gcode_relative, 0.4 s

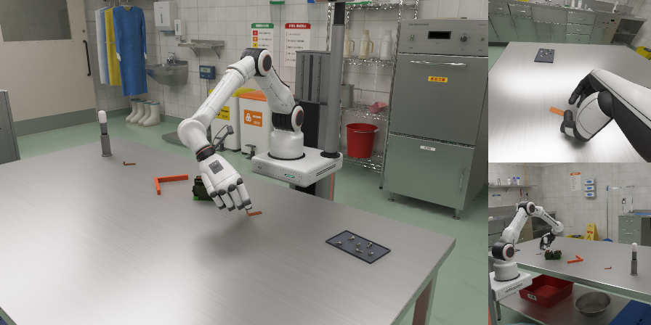R 622 237 36, -40 21 -89, 49 87 -2, 7, tips 24 46 155, 25 87 157, 9 62 105, -14 57 93, -30 55 84. Base. Camera 1531 1021 598, -71 -62 -33, -65 76 -1

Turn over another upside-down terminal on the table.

G91 G1 X0.7 Y1.1 Z-4.3 A1.1 B0.4 C0.1 S7.0
